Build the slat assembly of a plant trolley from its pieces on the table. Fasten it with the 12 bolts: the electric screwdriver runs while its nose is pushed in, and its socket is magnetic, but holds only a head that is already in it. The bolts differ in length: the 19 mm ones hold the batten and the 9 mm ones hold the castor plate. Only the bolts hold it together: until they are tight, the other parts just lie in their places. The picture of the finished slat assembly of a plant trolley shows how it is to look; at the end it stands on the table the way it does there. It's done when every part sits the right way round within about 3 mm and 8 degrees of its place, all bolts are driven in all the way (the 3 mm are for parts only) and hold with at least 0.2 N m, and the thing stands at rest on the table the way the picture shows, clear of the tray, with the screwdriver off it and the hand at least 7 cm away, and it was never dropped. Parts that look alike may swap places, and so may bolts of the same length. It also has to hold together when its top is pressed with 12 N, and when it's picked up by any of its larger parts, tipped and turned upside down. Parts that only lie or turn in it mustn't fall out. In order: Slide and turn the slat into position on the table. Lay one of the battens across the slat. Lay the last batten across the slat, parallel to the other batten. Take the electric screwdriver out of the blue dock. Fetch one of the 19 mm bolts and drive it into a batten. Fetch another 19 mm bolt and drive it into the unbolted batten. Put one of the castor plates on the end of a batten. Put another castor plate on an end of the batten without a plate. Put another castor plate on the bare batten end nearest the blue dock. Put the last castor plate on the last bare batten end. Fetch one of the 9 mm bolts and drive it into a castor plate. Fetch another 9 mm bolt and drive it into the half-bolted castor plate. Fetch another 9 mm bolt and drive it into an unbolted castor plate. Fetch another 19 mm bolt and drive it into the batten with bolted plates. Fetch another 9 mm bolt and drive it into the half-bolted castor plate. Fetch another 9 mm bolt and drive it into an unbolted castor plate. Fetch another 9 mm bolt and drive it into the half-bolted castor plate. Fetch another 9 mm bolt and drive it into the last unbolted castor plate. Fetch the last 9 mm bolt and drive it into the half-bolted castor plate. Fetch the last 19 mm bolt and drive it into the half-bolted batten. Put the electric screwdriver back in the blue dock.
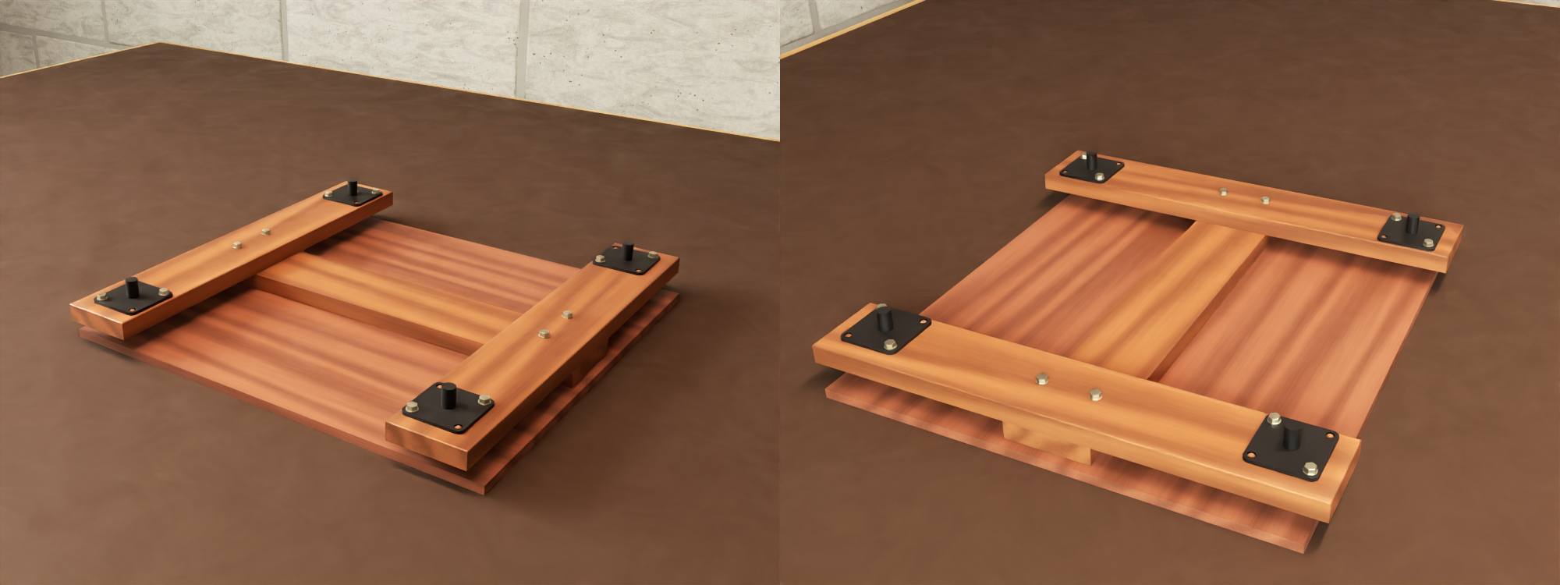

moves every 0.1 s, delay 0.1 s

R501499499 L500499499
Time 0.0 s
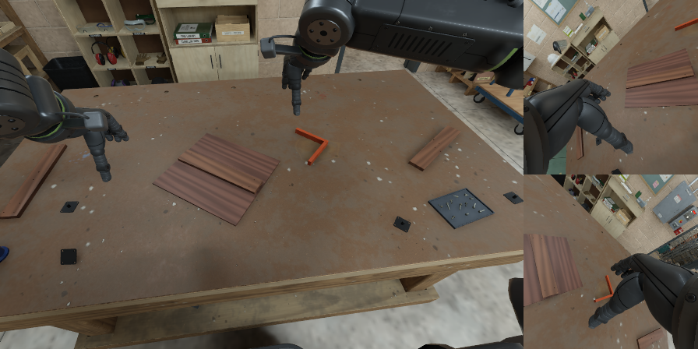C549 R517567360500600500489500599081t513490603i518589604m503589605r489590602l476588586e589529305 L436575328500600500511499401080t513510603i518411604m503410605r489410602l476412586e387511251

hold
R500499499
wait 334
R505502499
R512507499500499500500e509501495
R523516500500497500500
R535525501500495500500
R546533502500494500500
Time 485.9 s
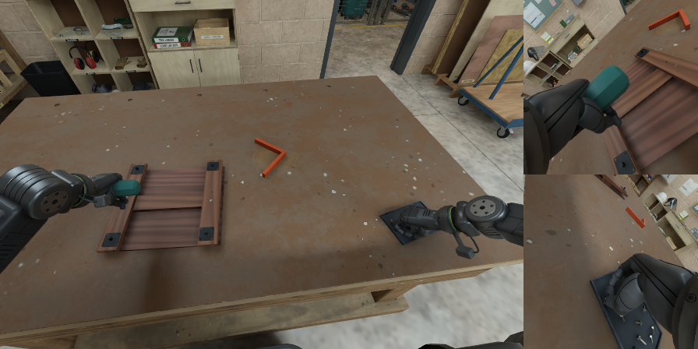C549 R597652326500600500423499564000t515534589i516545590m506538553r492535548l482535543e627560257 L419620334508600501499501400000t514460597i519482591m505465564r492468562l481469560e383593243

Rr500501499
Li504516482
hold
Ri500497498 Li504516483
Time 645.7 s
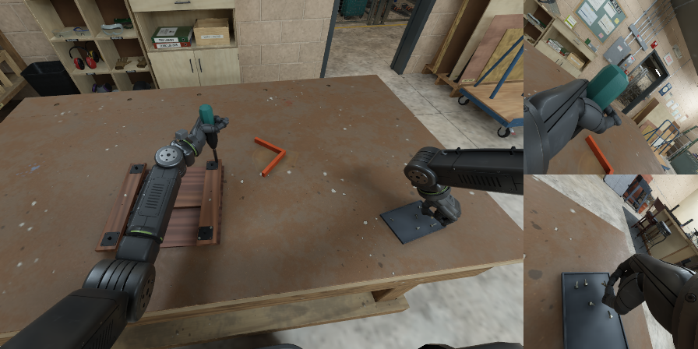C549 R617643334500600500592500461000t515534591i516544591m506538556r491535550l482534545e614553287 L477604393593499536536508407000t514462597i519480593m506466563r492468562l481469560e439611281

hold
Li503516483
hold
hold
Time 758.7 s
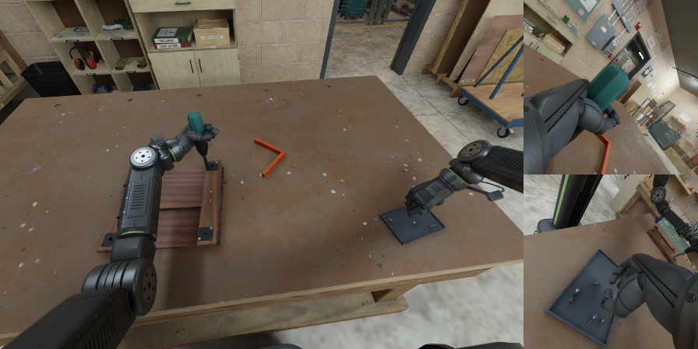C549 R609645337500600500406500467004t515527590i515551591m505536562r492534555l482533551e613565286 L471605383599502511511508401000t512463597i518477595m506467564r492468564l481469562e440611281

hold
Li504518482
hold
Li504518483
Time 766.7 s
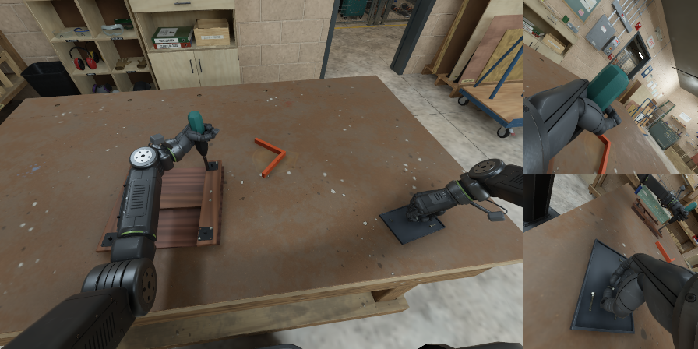C549 R611651336500600500400500500004t515528590i515551591m505537562r492534556l482533550e617567280 L471605383599502511511508401000t512463597i518477595m506467564r492468564l481469562e440611281

Rt499500500i499501501
R499500500
Ri500500501 Li504518482
Rt500501500i500499500
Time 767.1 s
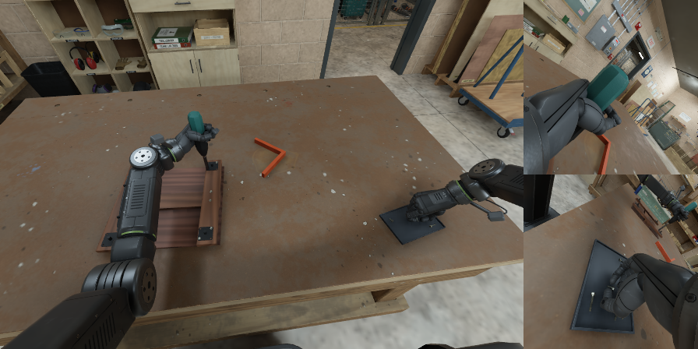C549 R611651336500600500400500500004t514528590i515551591m505537562r492534556l482533550e617567280 L471605383599502511511508401000t512463597i518478594m506467564r492468564l481469562e440611281

Rt501504498i501496498m500500498r500500498l500500498 Li504518483
Rt501506498i501495498m500500497
Rt501505498r500500497l501500498
Rt500504499i500497499m500500497l501500498 Li505519481
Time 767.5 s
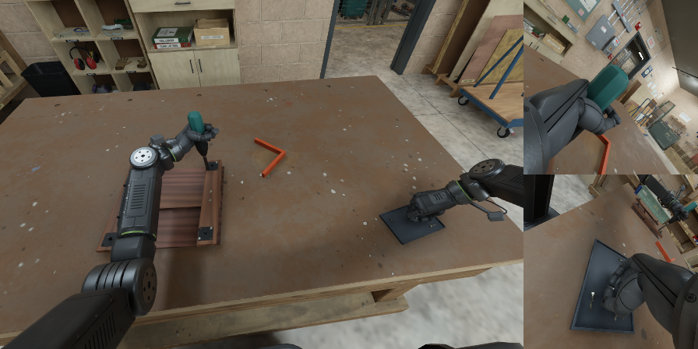C549 R611651336500600500400500500000t515531589i516548590m506537561r492534554l482533549e617567280 L471605383599501511511508401000t512463597i518477595m506467564r492468563l481469562e440611281

Ri500498500m500500497r500500498
Ri500498500r500500498l500500498
Rt500502500i500498500m500500497r500500498l500500498
Rr500500498 Li504518482
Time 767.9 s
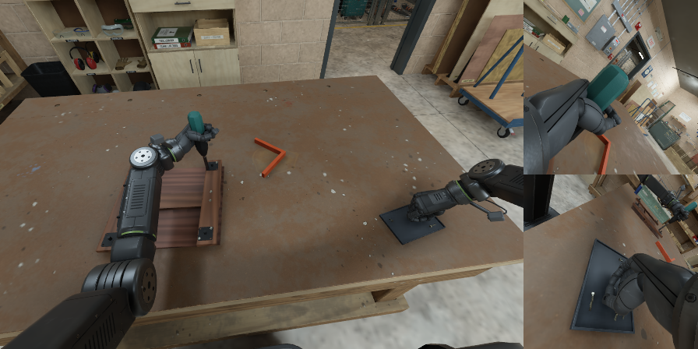C549 R611651336500600500400500500000t515534589i516546590m506537557r492534552l483533547e617567280 L471605383599502511511508401000t512463597i518478594m506467564r492468564l481469562e440611281

Rt500501500i500499500m500500498r500500498l500501498
Rt501503499i501497499m500501498r500501498 Li504518483
hold
R499500500t501504498i501496498r500501498l500501499
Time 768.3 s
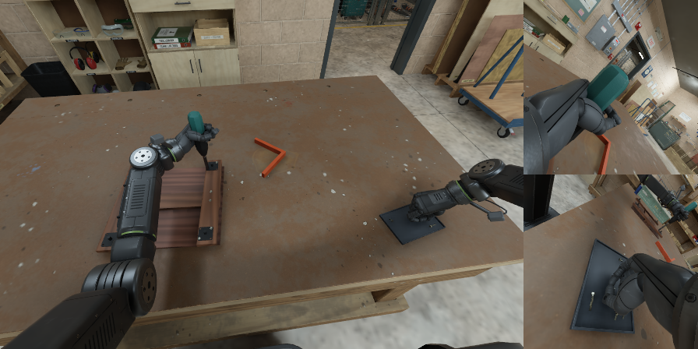C549 R611651336500600500400500500000t515534589i516546590m506537555r492534550l482534544e617567280 L471605383599502511511508401000t512463597i518478594m506467564r492468564l481469562e440611281

R499501500m500500499 Li505519481
Rl500501499
Rr500501499
hold
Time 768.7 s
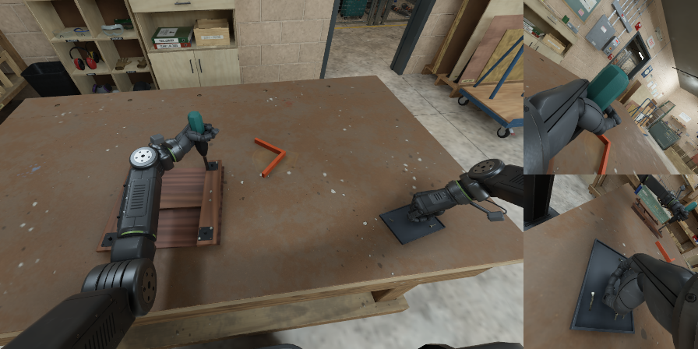C549 R611652336499600500400499500000t515534589i516545590m506538553r492535548l482535543e617567280 L471605383599501511511508401000t512463597i518477595m506467564r492468564l481469562e440611281

Li504518482
hold
Li504518483
hold
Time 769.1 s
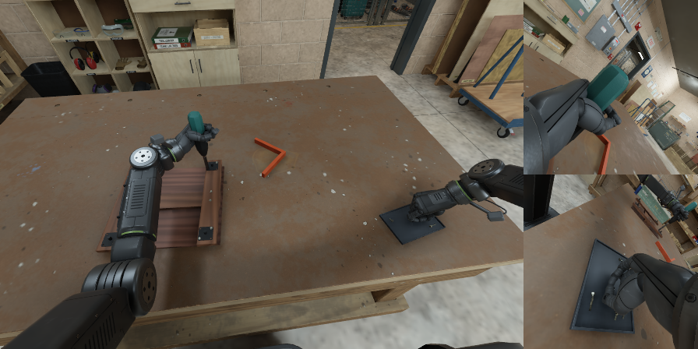C549 R611652336499600500400499500000t515534589i516545590m506538553r492536547l482535543e617567280 L471605383599501511511508401000t512463597i518478594m506467564r492468564l481469562e440611281

hold
Li505519481
hold
hold
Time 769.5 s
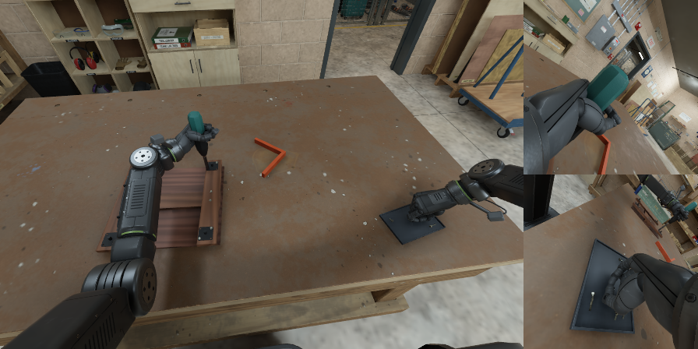C549 R611652336499600500400499500000t515534589i516545590m506538553r492536547l482535543e617567280 L471605383599501511511508401000t512463597i518477595m506467564r492468564l481469562e440611281

hold
Rt500503499 Li504518482
R499500500i500497499
R499498500t500502499 Li504518483
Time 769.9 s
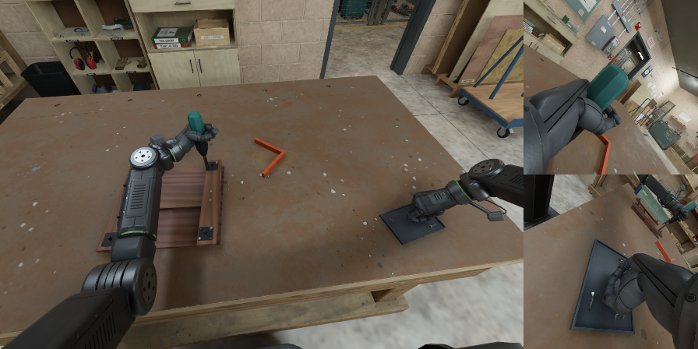C549 R611652336499600500400499500000t515534589i516545590m506538553r492536547l482535543e617567280 L471605383599501511511508401000t512463597i518478594m506467564r492468564l481469562e440611281

R499496499i500498499m500500501
R499493499t500502500r500500501l500500501
R499490499 Li505519481
R499487499i500498499m500499501
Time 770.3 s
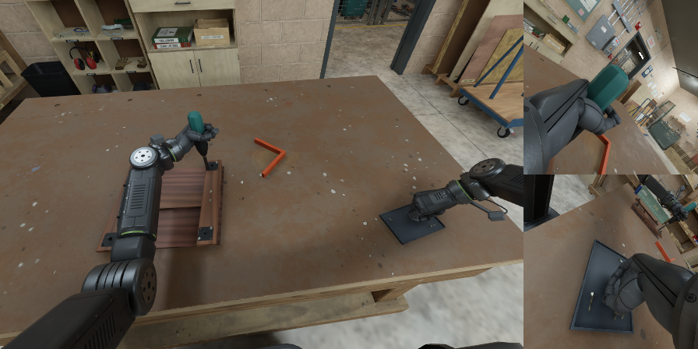C549 R611651335499600500400499500000t515534589i516545591m506538554r492536548l482535543e617566280 L471605383599502511511508401000t512463597i518477595m506467564r492468564l481469562e440611281

R499486499m500499502r500500501l500499501
R499485499
R499488500 Li504518482
R499492500
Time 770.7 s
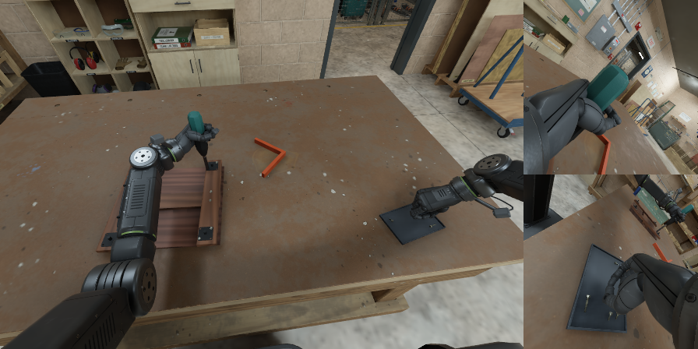C549 R611647335500600501400500500000t515534590i516546591m506537555r492535549l482534544e618564278 L471605383599502511511508401000t512463597i518478594m506467564r492468564l481469562e440611281

Rr500500501 Li504518483
hold
hold
R499499499l501500501 Li505519481
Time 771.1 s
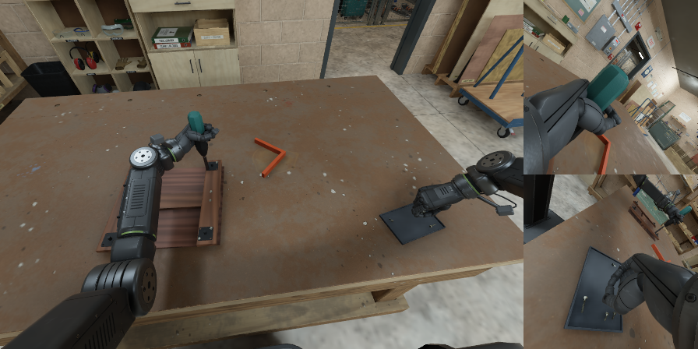C549 R611645335500600500400500500000t515534590i516546591m506537556r492535550l482534545e619563277 L471605383599502511511508401000t512463597i518477595m506467564r492468564l481469562e440611281

hold
Rm500500501
hold
Li504518482
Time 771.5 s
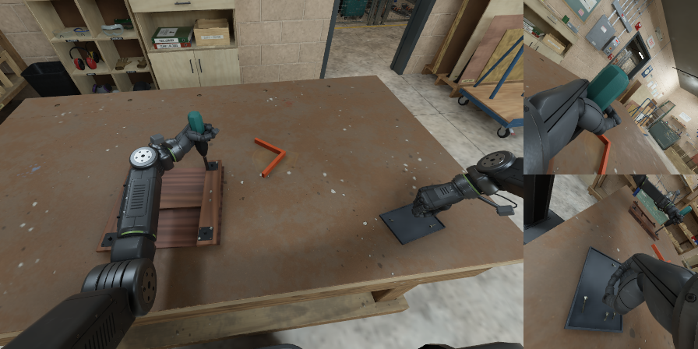C549 R611645335500600500400500500000t515534590i516546591m506537556r492535550l482534545e619563277 L471605383599502511511508401000t512463597i518478594m506467564r492468564l481469562e440611281

Li504518483
hold
hold
Li505519481
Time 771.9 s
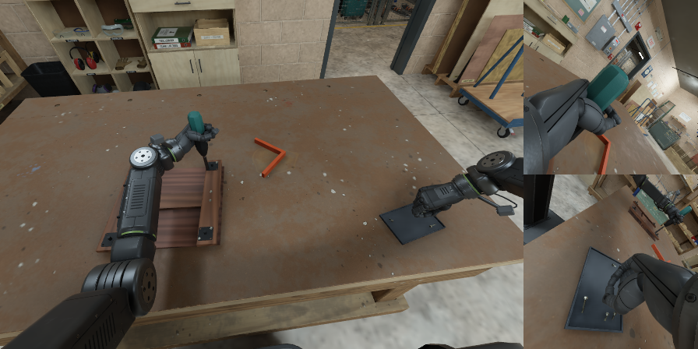C549 R611645335500600500400500500000t515534590i516546591m506537556r492536550l482534545e619563277 L471605383599502511511508401000t512463597i518477595m506467564r492468564l481469562e440611281

hold
hold
hold
Li504518482
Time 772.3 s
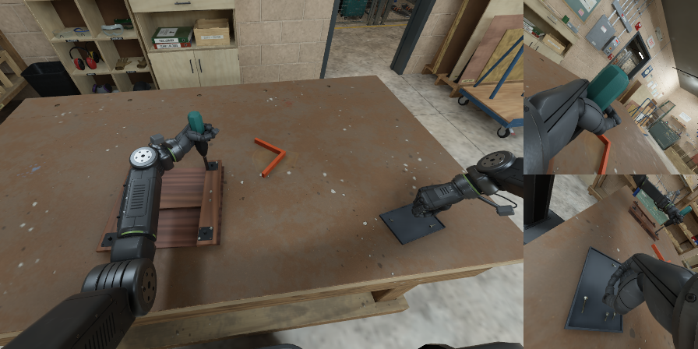C549 R611645335500600500400500500000t515534590i516546591m506537556r492536550l482534545e619563277 L471605383599502511511508401000t512463597i518478594m506467564r492468564l481469562e440611281

hold
Li504518483
hold
hold
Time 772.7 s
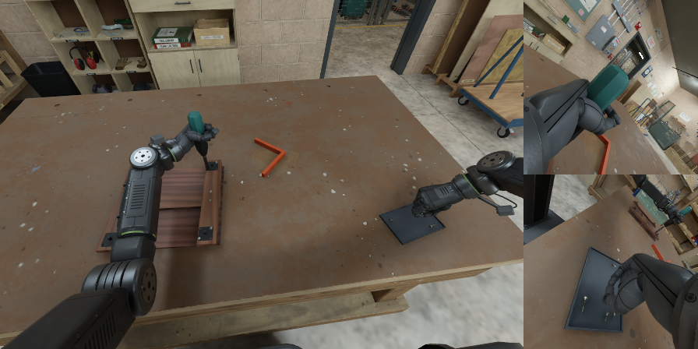C549 R611645335500600500400500500000t515534590i516546591m506537556r492536550l482534545e619563277 L471605383599502511511508401000t512463597i518478594m506467564r492468564l481469562e440611281

Li505519481
hold
hold
hold
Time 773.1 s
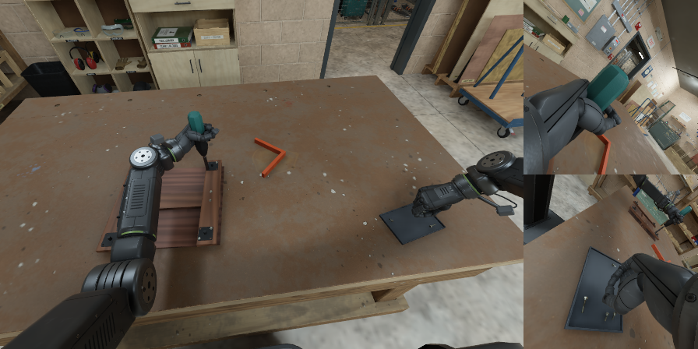C549 R611645335500600500400500500000t515534590i516546591m506537556r492536550l482534545e619563277 L471605383599502511511508401000t512463597i518477595m506467564r492468564l481469562e440611281

Li504518482
hold
Li504518483
hold
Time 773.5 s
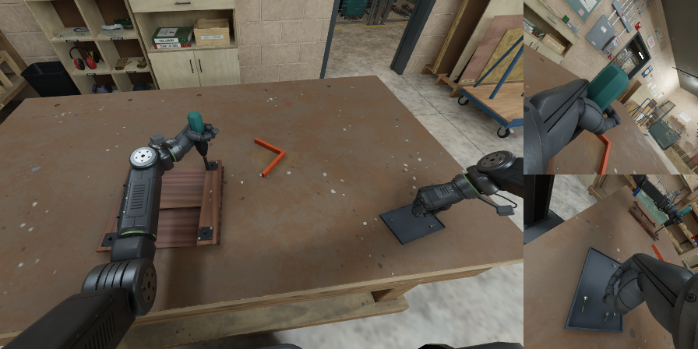C549 R611645335500600500400500500000t515534590i516546591m506537556r492536550l482534545e619563277 L471605383599502511511508401000t512463597i518478594m506467564r492468564l481469562e440611281

hold
Li505519481
hold
hold
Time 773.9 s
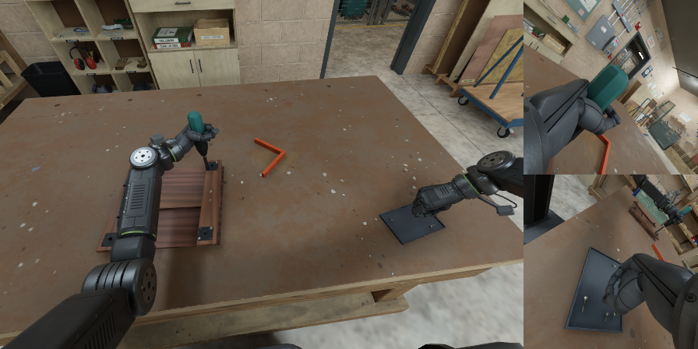C549 R611645335500600500400500500000t515534590i516546591m506537556r492536550l482534545e619563277 L471605383599502511511508401000t512463597i518477595m506467564r492468564l481469562e440611281

hold
Li504518482
hold
Li504518483
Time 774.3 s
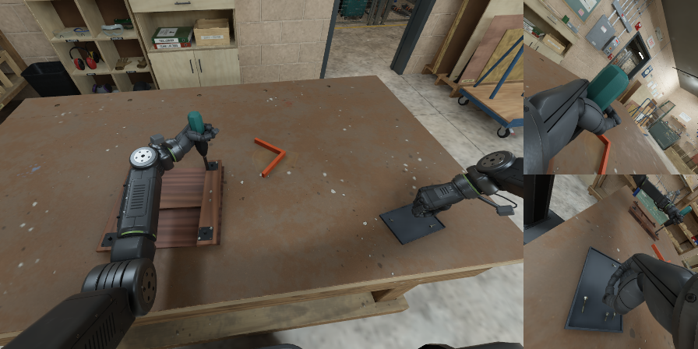C549 R611645335500600500400500500000t515534590i516546591m506537556r492536550l482534545e619563277 L471605383599502511511508401000t512463597i518478594m506467564r492468564l481469562e440611281

hold
hold
R495496499 L502502501498500500500i505519481
R489492497500501500500 L505498505496500502500e496496504
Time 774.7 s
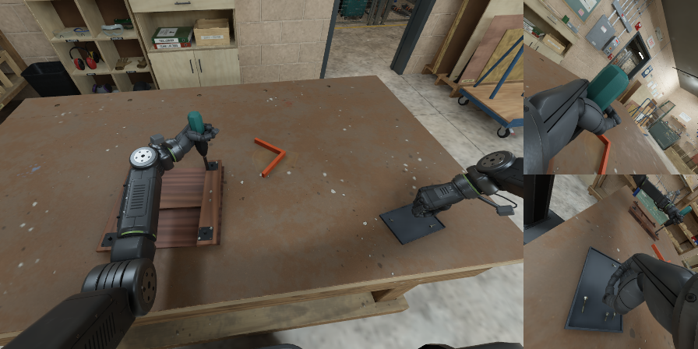C549 R611645335500600500400500500000t515534590i516546591m506537556r492536550l482534545e619563277 L471605383599502511511508401000t512463597i518477595m506467564r492468564l481469562e440611281

R477490493500503500500 L511499510492500506500e491491509
R466491487500505500500 L515502515488500509500e487484514
R457493483500507500500 L520507518485500513500i504518482e486477520
R452496481500508501500 L521511520483500515500
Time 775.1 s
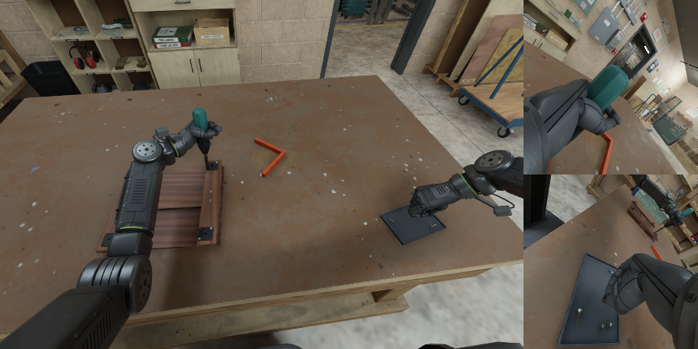C549 R606643333500600500400500503000t515534590i516546591m506537556r492536550l482534545e621561272 L474605386599509511510501401000t512463597i518478594m506467564r492468563l481469562e437609283

R449497481500508501500 L522514521482499516500i504518483
R448497481500508501500 L521516522481499517500
R447496481500508501500 L520513520481499517500
R447496481500508501500 L520507517480499516500i505519481
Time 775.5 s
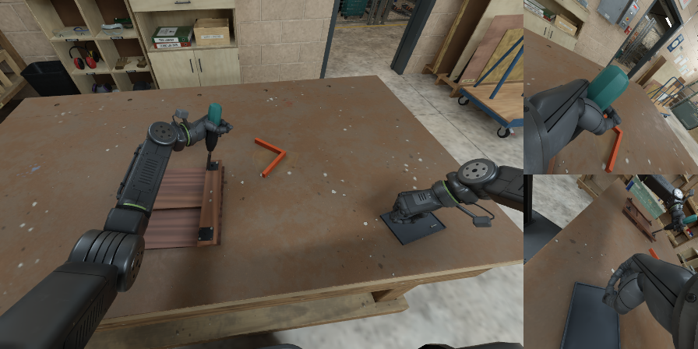C549 R591642328500600500401500511000t515534590i516546591m506537556r492536550l482534545e624559266 L481610392596528506511485402000t511463597i518477595m506467564r492468563l481469562e436600291

R447496481500508501500 L523502504480501514500
R447496481500509501500 L529500487478503511500
R446497482501509501500 L533503471477506509500
R445497483501509501500 L536507460476507507500i504518482
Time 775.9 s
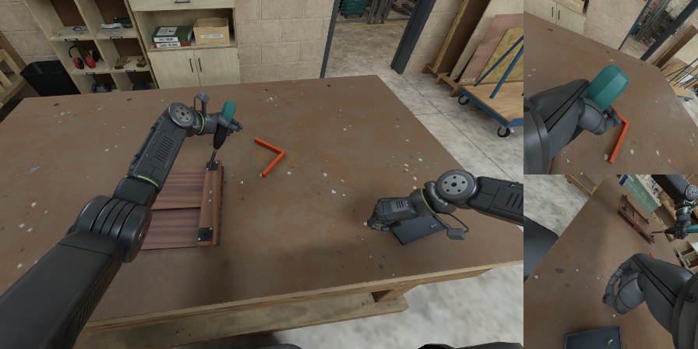C549 R575641322500600500402500520000t515535590i516546591m506537556r492536550l482534545e625559262 L488613394590543497513465407000t511463597i518478594m506467564r492468563l481469562e441589298

R444498485500509501500e494501517 L537512455476508506500i504518483e505503499
R444499487500509501500 L539517452476509505500e502500500
R443499488500510500500 L540519450475509505500i504518482e500496502
R443499489500510500500 L539521447475510504500i505519481e501494503
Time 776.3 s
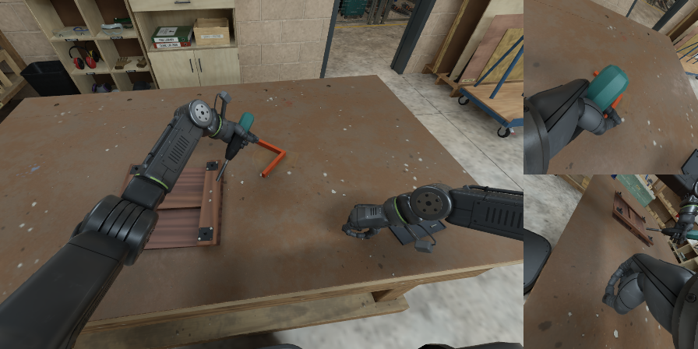C549 R558641319500600500404500529000t515534590i516546591m506537556r492536550l482534545e624559267 L500617381587545479510444418000t511463597i518477595m506467564r492468563l481469562e442590298

R443498490500511501500 L538523445475510504500e503493504
R444498492501511501500 L537526445475510504500e506492504
R445499494501512501500 L535527447477509504500i504518482e510491505
R444501496501512501500 L532527450478508504500e513491505
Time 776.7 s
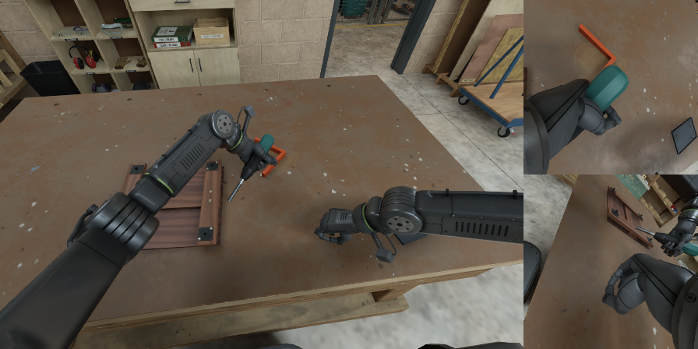C549 R541641316501600499408501540000t515535590i516545591m506537556r492536550l482534545e619561277 L513625364582541460505424435000t511463597i518478594m506467564r492468563l481469562e442589298

R444501499501513501500 L526523458482507504500e513492504
R443501500501514501500 L519518467487506503500i504518483e512493504
R444501503500514501500 L511510478492504502500
R445502505500514501500 Lt507482493
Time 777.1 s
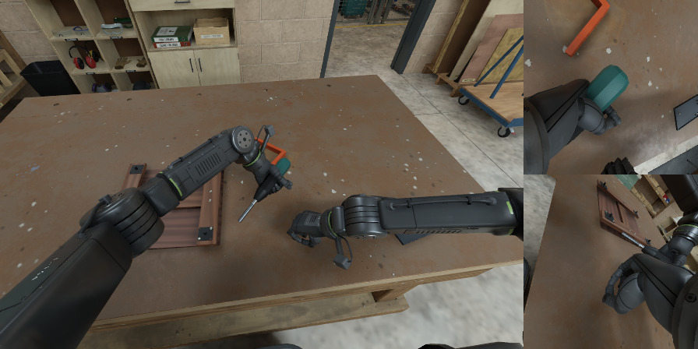C549 R523641315501600500414501551000t515535590i516545591m506537556r492536550l482534545e611568288 L522633350577534446504413452000t511463597i518478594m506467564r492468563l481469562e445587299

R453503506500513500500 L502500494i505519481
R463503505500510500500 L500499497
R476502503500507500500
R487501501
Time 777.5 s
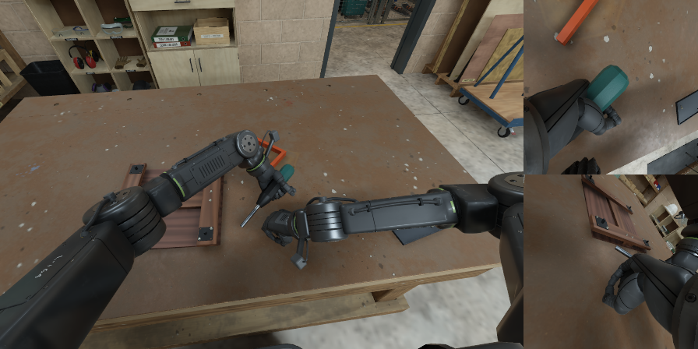C549 R508642317501600499422501563000t515535590i516545591m506537556r492536550l482534545e599577297 L523634347576532444504411455000t511463597i518477595m506467564r492468563l481469562e446587299

Lt507482492i504518482
Li504518483
hold
Li504518482
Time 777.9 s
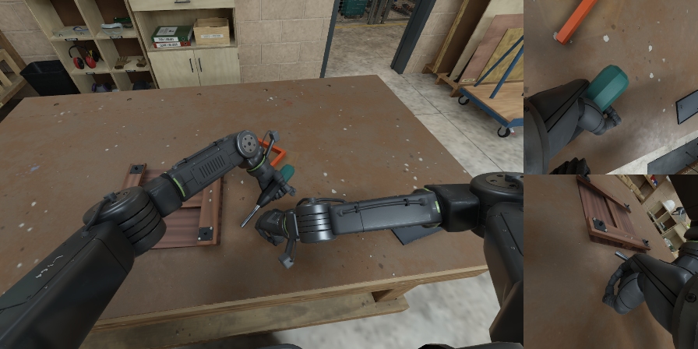C549 R505642318500600499424501565000t515535590i516545591m506537556r492536550l482534545e596578299 L523634347576532443504411455000t511463597i518477595m506467564r492468563l481469562e446587299

Li505519480
Lt507483493
Li504518483
Li504516485
Li504517484
Li504519481
hold
R498498499
R491493498
R482487497 Li504518482
R471481497
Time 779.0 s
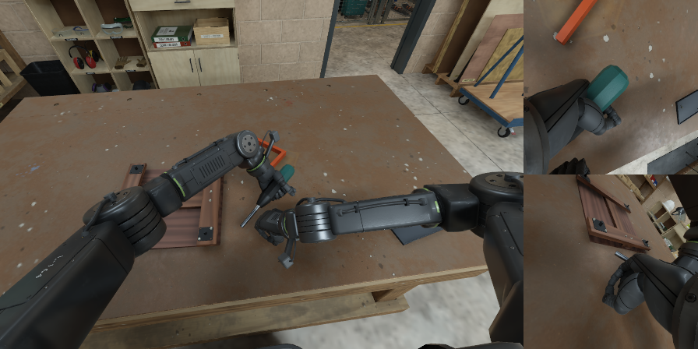C549 R504642318500600499424501565000t515535590i516545591m506537556r492536550l482534545e595578299 L523634347576532443504411455000t511463597i518478594m506467564r492468563l481469562e446587299

R462479498 Li504518483
R456482505
R454487513
R453492520 Li505519481
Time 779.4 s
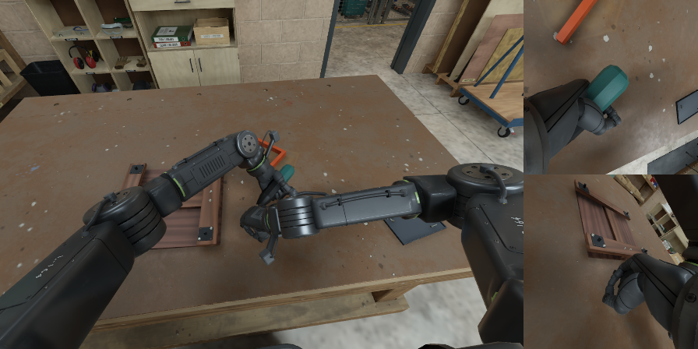C549 R494637318500600499424501565000t515535590i516545591m506537556r492536550l482534545e587579305 L523634347576532443504411455000t511463597i518477595m506467564r492468563l481469562e446587299

R456496522e456498517
R463498520501500500500
R473499516
R484499509 Li504518483
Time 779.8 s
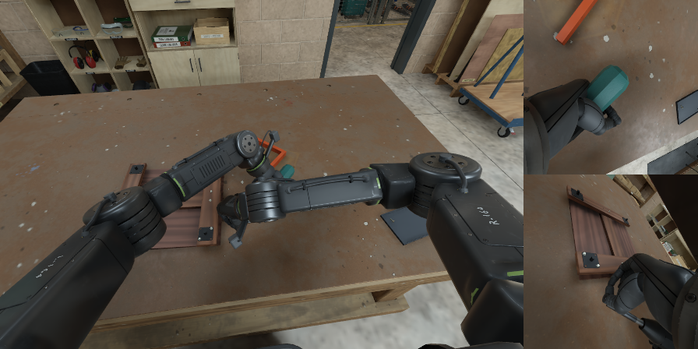C549 R481635325501600498424502565000t515535590i516545591m506537556r492536550l482534545e573579311 L523634347576532443504411455000t511463597i518478594m506467564r492468563l481469562e446587299

R492499504
hold
Li505519481
hold
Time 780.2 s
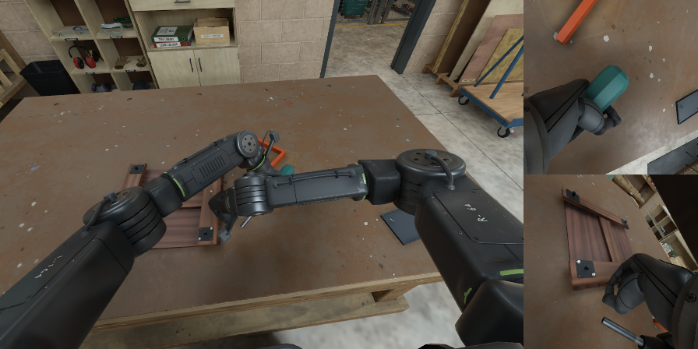C549 R477635328501600499424501565000t515535590i516545591m506537556r492536550l482534545e569578312 L523634347576532443504411455000t511463597i518477595m506467564r492468563l481469562e446587299

hold
Li504518482
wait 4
R501501498 Li504517483
R506505495
R512510490 Li504517484
R518516486
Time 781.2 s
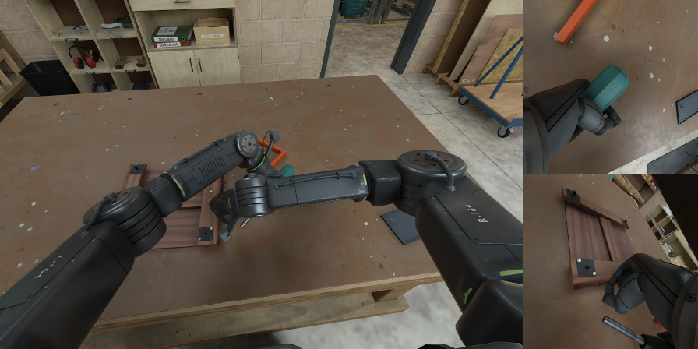C549 R478636327501600499424501565000t515535590i516545591m506537556r492536550l482534545e570579312 L523634347576532443504411455000t511463597i518478594m506467564r492468563l481469562e446587299

R521517485
R520514489 Li504519482
R516509494 Lt508482493
R509504497
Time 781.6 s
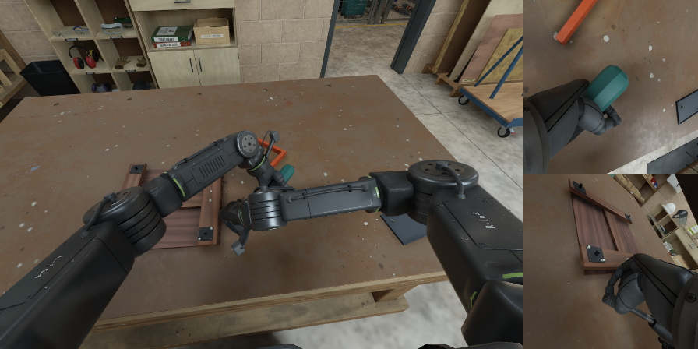C549 R484641323500600499424501565000t515535590i516545591m506537556r492536550l482534545e575582309 L523634347576532443504411455000t511463597i518477595m506467564r492468563l481469562e446587299

R504500499 Li505520480
hold
hold
Li505519481
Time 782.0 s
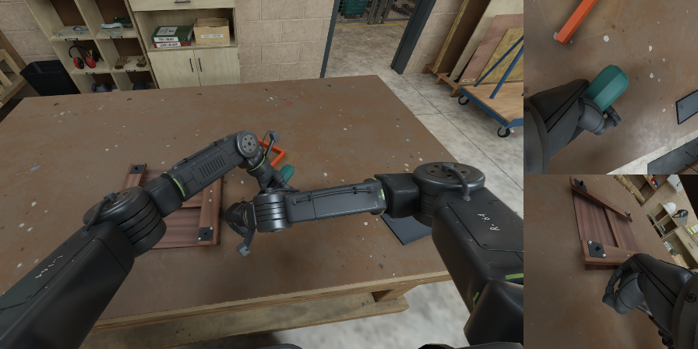C549 R486641323501600499424501565000t515535590i516545591m506537556r492536550l482534545e577582308 L523634347576532443504411455000t511463597i518477595m506467564r492468563l481469562e446587299

Li504518482
Rt501503498i501497499r500499500
R501499499t501506496i501494497 Lt508482492
R502499500t502510494i502491495m500500499r500500499l500500499 Li504518483
R503499501t502511493i502490494m500500498r500501498
R503499501l500500498
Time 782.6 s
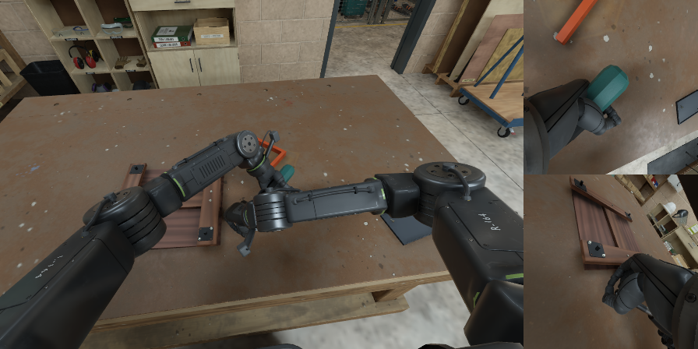C549 R486641323501600499424501565000t515535590i516545591m506537556r492535550l482534545e578582308 L523634347576532443504411455000t512463597i518478594m506467564r492468563l481469562e446587299

R503498502501500498500m500500498r499501498 Li505519481
R502498502503500497500t501511493m500501498l500501499
R502498502507500494500
R501498502510500492500r500500499 Li504518482
